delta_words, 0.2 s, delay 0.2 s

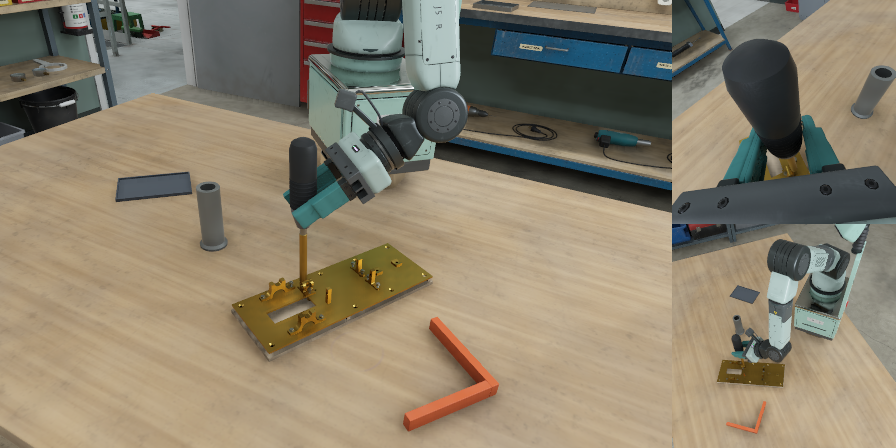R -36 346 594, -80 54 -26, -32 -2 95, 41. Camera 506, 2 53 85, 100 -4 0

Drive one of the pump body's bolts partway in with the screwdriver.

R up 1 tipaway 0 close 40
